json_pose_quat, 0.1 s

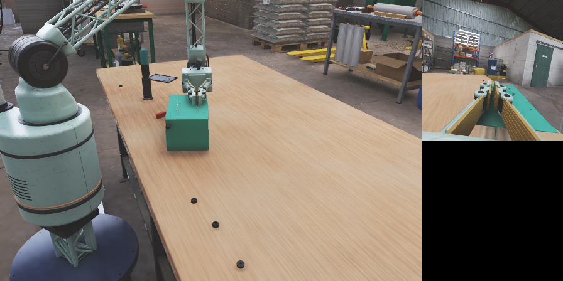R 311 -401 143, -86 -51 -1, -51 86 -3, 6. Base. Camera -607 -960 538, 78 43 -46, 48 -88 0
{"arm": {"position": [0.311, -0.401, 0.143], "rotation": [0.676, 0.179, -0.688, 0.196], "gripper": 0.006}, "base": [0.000, 0.000, 0.000]}

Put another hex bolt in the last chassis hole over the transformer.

{"arm": {"position": [0.310, -0.401, 0.142], "rotation": [0.676, 0.179, -0.688, 0.195], "gripper": 0.007}}
